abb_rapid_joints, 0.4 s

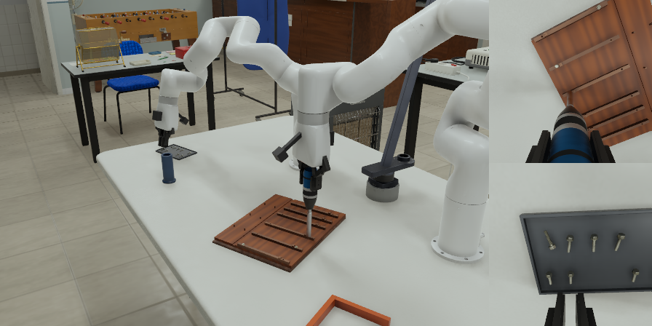R joints -4 45 -54 105 62 57 75, 462 -741 53, 24 7 -97, -28 96 0, 10. L joints 20 -17 15 140 5 56 32, 364 107 193, 1 0 -100, 0 -100 0, 37. Camera 1018 978 688, -44 -81 -39, -88 48 -3
T_ROB_R: MoveAbsJ [-4.0,45.4,-54.4,104.9,62.5,56.9,75.3], vmax, fine, tool0;
T_ROB_R: g_MoveTo 10.0;
T_ROB_L: MoveAbsJ [20.2,-16.6,15.4,139.5,5.0,55.9,32.2], vmax, fine, tool0;
T_ROB_L: g_MoveTo 37.3;

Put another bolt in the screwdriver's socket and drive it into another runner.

T_ROB_R: MoveAbsJ [-4.5,46.1,-53.6,104.9,63.1,56.5,75.0], vmax, fine, tool0;
T_ROB_L: MoveAbsJ [20.2,-16.6,15.4,140.0,5.0,55.3,32.2], vmax, fine, tool0;
T_ROB_L: g_MoveTo 27.5;
